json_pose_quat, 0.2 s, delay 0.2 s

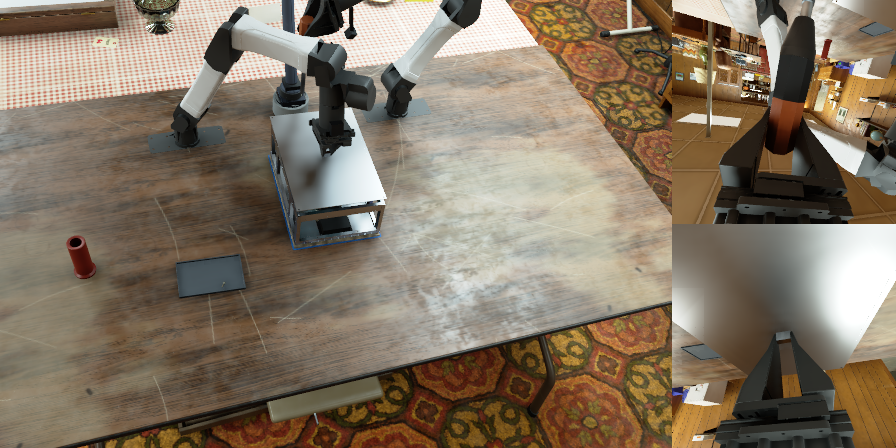R 322 0 915, 31 -2 -95, 4 100 -1, 17. L 96 -2 1089, 13 -94 -32, 99 14 0, 34. Camera 1401 -410 2071, -58 25 -78, 29 95 9
{"right": {"position": [0.322, 0.000, 0.915], "rotation": [0.157, 0.017, 0.987, -0.006], "gripper": 0.017}, "left": {"position": [0.096, -0.002, 1.089], "rotation": [0.440, 0.535, 0.612, -0.382], "gripper": 0.034}}

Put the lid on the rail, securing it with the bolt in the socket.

{"right": {"position": [0.322, 0.001, 0.908], "rotation": [0.155, 0.017, 0.988, -0.008], "gripper": 0.007}, "left": {"rotation": [0.439, 0.535, 0.612, -0.381], "gripper": 0.024}}
